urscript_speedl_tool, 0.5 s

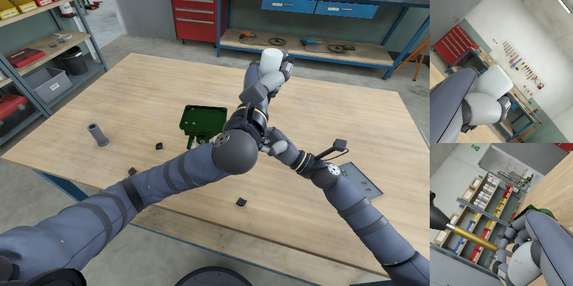R 93 381 337, -97 -21 -11, -11 0 99, 0, tips 18 38 106, 20 50 108, 7 45 62, -10 43 56, -22 42 51. L 156 194 362, 88 -9 46, 47 17 -87, 0, tips 37 -65 102, 19 -34 73, 6 -33 73, -9 -28 69, -21 -28 67. Base. Head 7 50. Camera 636, 0 77 64, 100 0 0

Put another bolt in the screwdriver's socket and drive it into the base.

speedl(in_tool([0.002, 0.001, -0.002, -0.07, 0.00, -0.02]), a=5) # right
rq_move(254) # right
set_thumb([0.000, 0.000, 0.000]) # right
set_index([0.000, 0.000, 0.000]) # right
set_middle([0.000, 0.000, 0.000]) # right
set_ring([0.000, 0.000, 0.000]) # right
set_little([0.000, 0.000, 0.000]) # right
speedl(in_tool([-0.001, -0.002, 0.000, 0.04, -0.01, 0.01]), a=5) # left
rq_move(255) # left
set_thumb([0.000, 0.000, 0.000]) # left
set_index([0.000, 0.000, 0.000]) # left
set_middle([0.000, 0.000, 0.000]) # left
set_ring([0.000, 0.000, 0.000]) # left
set_little([0.000, 0.000, 0.000]) # left
set_base([0.000, 0.000, 0.000])
set_head([0.00, 0.00])
